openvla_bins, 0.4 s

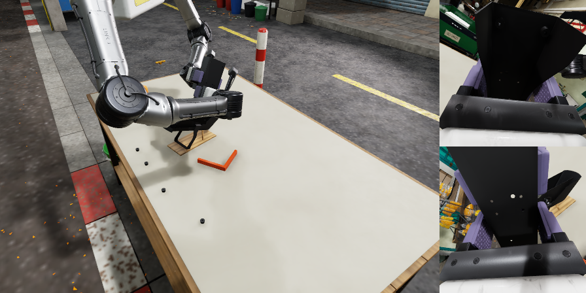R -46 -183 987, -46 -32 83, 83 19 53, 66. L -37 -236 991, 46 31 -84, -83 -19 -52, 66. Base. Camera 788, 0 -80 -61

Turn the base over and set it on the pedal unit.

128 128 128 128 128 128 152 128 128 128 128 129 127 232 128 128 128
